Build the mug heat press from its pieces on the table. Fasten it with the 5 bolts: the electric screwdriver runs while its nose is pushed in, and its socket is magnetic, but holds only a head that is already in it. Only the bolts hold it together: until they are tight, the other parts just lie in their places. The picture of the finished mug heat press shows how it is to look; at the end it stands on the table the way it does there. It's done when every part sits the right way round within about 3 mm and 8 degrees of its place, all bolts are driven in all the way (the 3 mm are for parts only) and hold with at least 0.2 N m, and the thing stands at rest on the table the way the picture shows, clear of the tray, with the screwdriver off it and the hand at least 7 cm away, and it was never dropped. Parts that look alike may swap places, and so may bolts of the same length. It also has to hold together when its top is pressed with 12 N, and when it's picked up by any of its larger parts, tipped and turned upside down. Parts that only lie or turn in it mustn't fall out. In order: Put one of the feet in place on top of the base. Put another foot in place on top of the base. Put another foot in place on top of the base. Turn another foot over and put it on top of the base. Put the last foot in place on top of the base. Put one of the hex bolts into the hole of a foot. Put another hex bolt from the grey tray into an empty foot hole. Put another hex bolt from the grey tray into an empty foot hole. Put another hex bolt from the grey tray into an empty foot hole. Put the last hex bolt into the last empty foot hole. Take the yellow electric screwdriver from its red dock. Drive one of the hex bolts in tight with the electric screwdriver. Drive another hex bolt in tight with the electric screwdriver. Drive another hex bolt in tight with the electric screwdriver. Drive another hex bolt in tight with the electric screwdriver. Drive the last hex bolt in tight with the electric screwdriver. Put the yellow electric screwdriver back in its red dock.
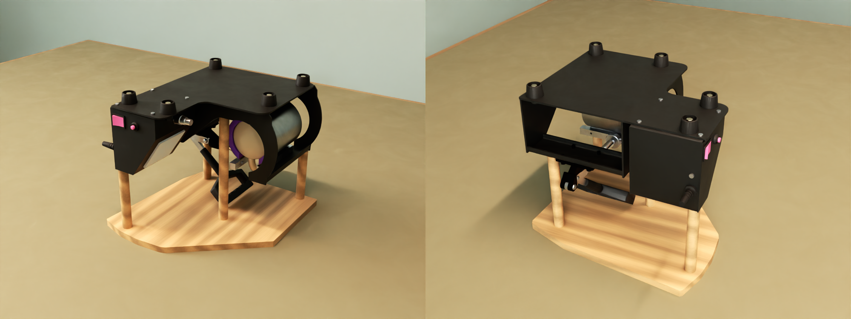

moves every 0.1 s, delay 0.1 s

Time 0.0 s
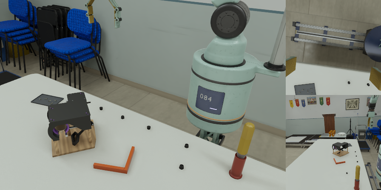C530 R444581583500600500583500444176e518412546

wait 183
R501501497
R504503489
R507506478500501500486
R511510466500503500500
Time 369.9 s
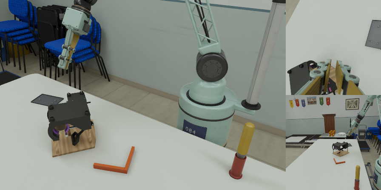C530 R404607510470584455522552582014e517457529

R479512515487521489500
R481516514486522488500
R483519512486522489500
R485520511487521489500
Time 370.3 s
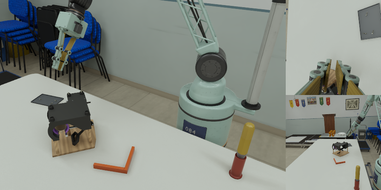C530 R396613516470580448555559559014e504464537

R486522510487521489500
R486523510487522488500
R487524509487522488500
R489524508487521489500
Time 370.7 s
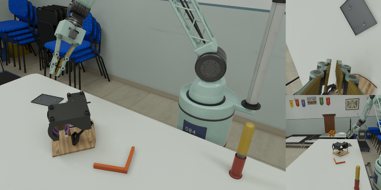C530 R390623520468575443580554526014e493471544

R489525508487521489500
R490524508487522488500
R490525508487522488500
R490525507487521488500
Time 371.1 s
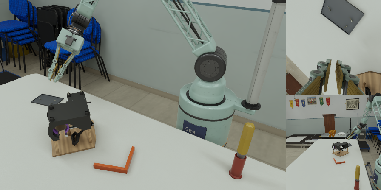C530 R386634523463570439591539489014e484479550

R489525508487521488500
R490526508488522488500
R490528509488522488500
R488531509488521489500
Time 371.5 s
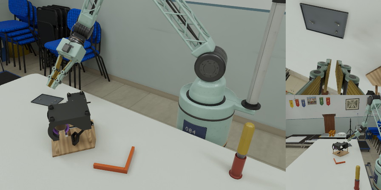C530 R381645526457566439588516455014e476488556

R488535510490518491500
R489535508492514493500
R492529506496508496500
R495522503499504499500
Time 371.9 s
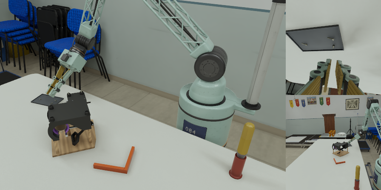C530 R377659529452564440578499437014e466499561

R499510501
hold
R500499500
hold
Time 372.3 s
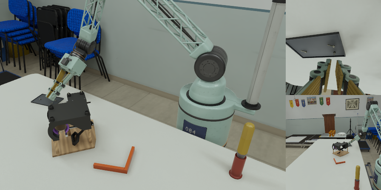C530 R377662530451564441577500436014e465501561

hold
R500500500
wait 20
R500502500
R500507500
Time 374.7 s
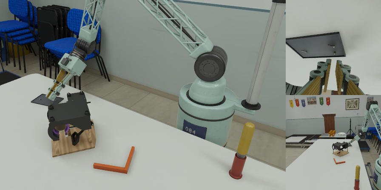C530 R376662530451564441577500436014e465501561

R499511500
R499514500
R500512500
R500508500
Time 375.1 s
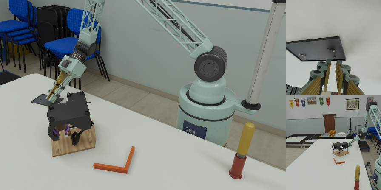C530 R376667530451564441577500436014e462505562

R500503500
R500503500
hold
hold
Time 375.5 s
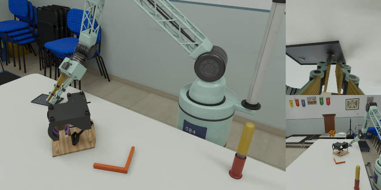C530 R376668530451564441577500436014e461505563

R500502500
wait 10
R500502500500500499493
R500502500500500499493
R500502500500500500494
R500500500
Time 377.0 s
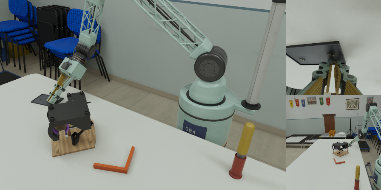C530 R376668530451564441577500436006e461505563

hold
hold
R500502500
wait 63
R500499499
R502490498
